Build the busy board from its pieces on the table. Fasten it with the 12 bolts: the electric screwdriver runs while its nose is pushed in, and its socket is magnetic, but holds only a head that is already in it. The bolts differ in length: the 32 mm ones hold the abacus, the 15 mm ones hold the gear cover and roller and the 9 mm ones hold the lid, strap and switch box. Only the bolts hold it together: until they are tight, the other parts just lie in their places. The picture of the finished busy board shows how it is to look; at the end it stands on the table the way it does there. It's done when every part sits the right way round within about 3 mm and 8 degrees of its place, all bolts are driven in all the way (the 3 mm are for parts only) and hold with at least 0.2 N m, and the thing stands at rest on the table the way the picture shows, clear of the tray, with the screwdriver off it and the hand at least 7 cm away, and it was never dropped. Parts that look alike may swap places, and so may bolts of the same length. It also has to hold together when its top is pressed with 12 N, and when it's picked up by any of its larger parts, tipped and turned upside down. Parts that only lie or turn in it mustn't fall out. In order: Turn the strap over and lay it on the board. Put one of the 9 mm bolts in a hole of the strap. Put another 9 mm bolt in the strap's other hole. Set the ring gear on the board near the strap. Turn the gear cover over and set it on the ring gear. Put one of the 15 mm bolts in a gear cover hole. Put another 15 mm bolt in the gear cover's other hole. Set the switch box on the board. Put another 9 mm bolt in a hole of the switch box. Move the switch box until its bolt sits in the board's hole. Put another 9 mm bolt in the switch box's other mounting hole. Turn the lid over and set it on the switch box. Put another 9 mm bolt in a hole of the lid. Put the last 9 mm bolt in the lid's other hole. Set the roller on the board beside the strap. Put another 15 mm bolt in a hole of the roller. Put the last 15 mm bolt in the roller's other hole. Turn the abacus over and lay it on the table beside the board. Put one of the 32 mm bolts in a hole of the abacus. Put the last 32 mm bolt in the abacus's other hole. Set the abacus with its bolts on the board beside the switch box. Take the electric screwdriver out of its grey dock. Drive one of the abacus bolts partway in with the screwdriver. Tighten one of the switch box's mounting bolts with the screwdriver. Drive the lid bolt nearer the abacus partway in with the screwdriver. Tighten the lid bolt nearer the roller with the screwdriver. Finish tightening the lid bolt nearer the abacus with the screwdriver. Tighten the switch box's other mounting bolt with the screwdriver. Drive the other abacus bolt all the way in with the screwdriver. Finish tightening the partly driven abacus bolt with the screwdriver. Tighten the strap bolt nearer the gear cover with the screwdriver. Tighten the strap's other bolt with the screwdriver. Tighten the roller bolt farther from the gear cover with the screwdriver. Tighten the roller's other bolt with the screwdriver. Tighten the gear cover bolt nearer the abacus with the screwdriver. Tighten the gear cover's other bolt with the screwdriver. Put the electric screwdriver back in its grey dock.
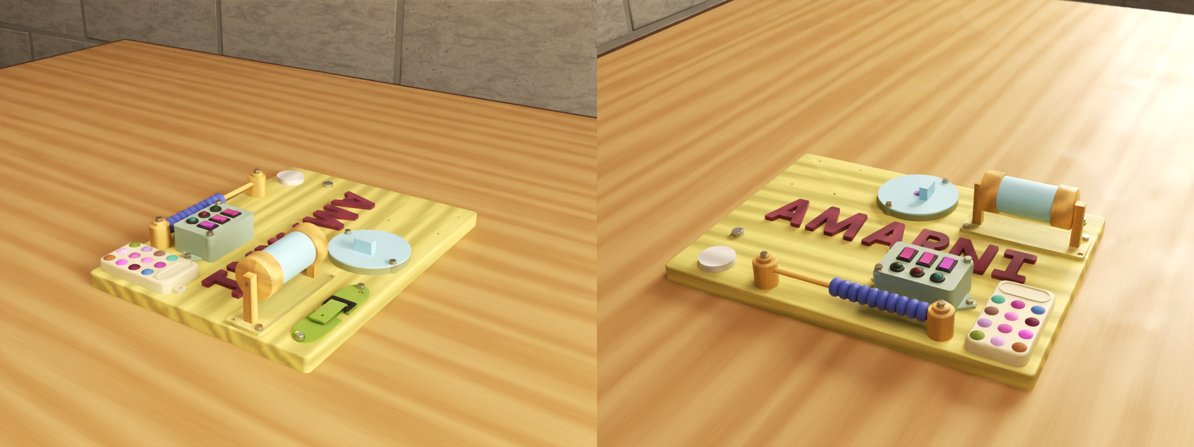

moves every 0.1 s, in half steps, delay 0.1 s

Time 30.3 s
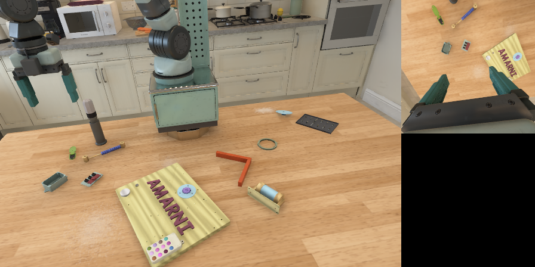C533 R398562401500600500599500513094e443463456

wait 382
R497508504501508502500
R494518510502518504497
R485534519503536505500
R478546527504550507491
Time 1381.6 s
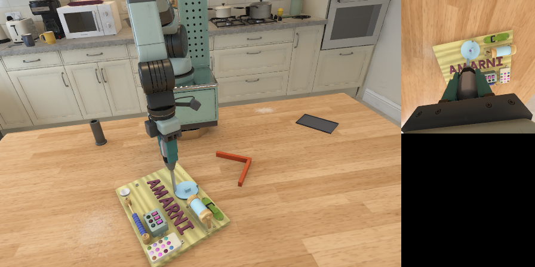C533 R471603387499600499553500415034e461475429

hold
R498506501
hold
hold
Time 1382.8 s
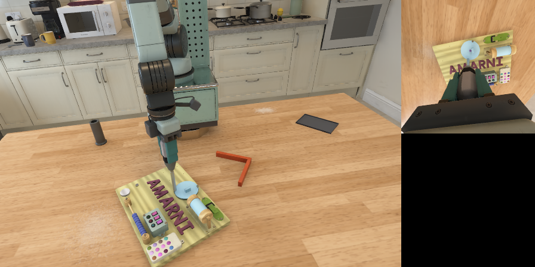C533 R470603387499600500553500415034e461475429

hold
R498508501
hold
hold
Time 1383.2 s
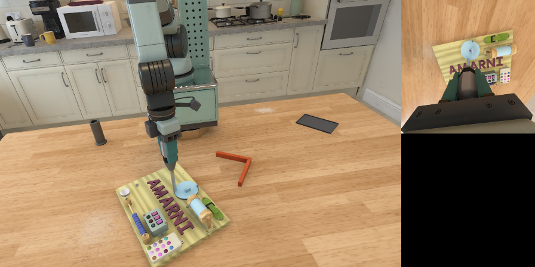C533 R470603387500600500553500415034e461475429

R500506500
hold
R501508502
hold
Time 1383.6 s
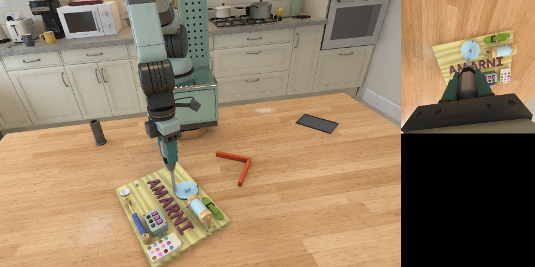C533 R470603387499600500553500415034e461475429

hold
hold
hold
hold
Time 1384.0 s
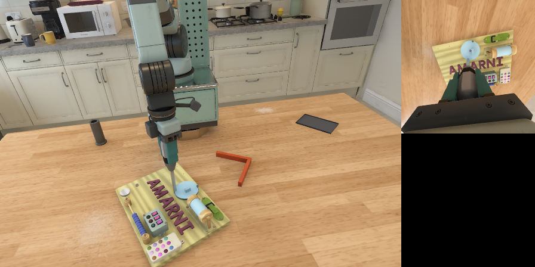C533 R470604387499600499553500415034e461475429

hold
hold
hold
R501502502
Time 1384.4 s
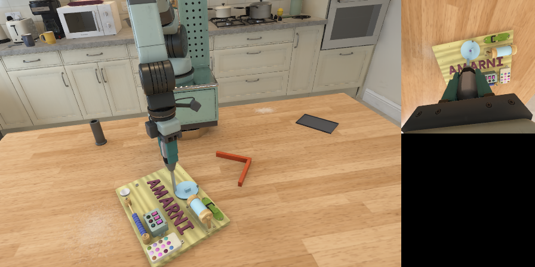C533 R470604387499600499553500415034e461475429

R501498502
R501496502
hold
hold
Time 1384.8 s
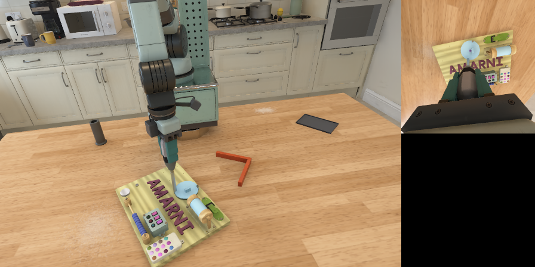C533 R471603387499600499553500415034e461474429

hold
hold
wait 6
R500504500
R500508500
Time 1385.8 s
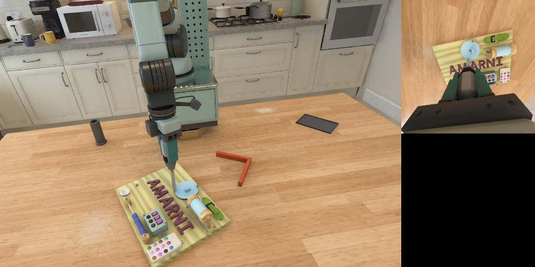C533 R471603387499600499553500415034e461474429

R500512500
hold
hold
hold
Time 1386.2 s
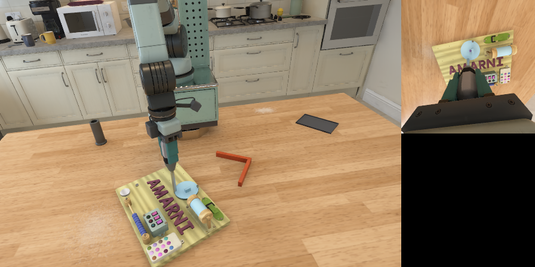C533 R471604387499600499553500415034e462475429

hold
hold
R500508500
hold
